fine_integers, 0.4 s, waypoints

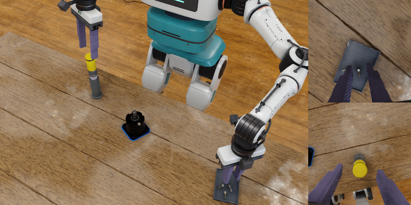R 424 -188 241, 11 -4 -99, -37 -93 0, 70. L 536 432 48, -1 0 -100, -73 68 0, 28. Base. Camera 1085 457 945, -58 -33 -74, -49 87 0
42356,-18819,24055,30611,-5901,1849,7048,53607,43205,4765,12545,-28731,-38,2800,0,0,0

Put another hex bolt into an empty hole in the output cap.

42361,-18845,24061,30610,-5904,1844,7048,52936,42834,2094,12437,-28793,-15,1600,-2,5,5
